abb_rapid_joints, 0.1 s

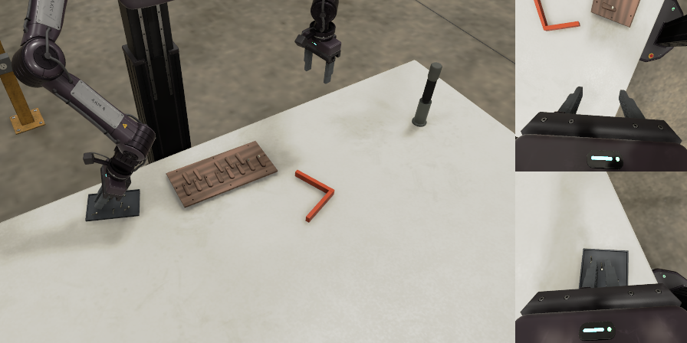R joints 58 33 -117 74 -73 -31 68, 337 -357 29, -14 -55 -82, -97 25 0, 12. L joints 103 71 -122 115 -70 -5 52, 390 328 253, 0 0 -100, -98 -17 0, 68. Torso joints 882. Base. Camera 1350 -430 1148, -59 34 -74, 50 86 0
T_ROB_R: MoveAbsJ [58.1,33.3,-116.5,73.9,-73.3,-31.2,68.4], vmax, fine, tool0;
T_ROB_R: g_MoveTo 12.1;
T_ROB_L: MoveAbsJ [102.7,71.2,-122.2,115.1,-69.9,-4.9,51.9], vmax, fine, tool0;
T_ROB_L: g_MoveTo 68.0;
Set_torso [882.3];
Set_base [0.0,0.0,0.0];

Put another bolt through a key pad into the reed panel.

T_ROB_R: MoveAbsJ [57.7,32.8,-117.0,73.5,-72.3,-31.8,67.5], vmax, fine, tool0;
Set_base [0.0,-0.1,0.0];
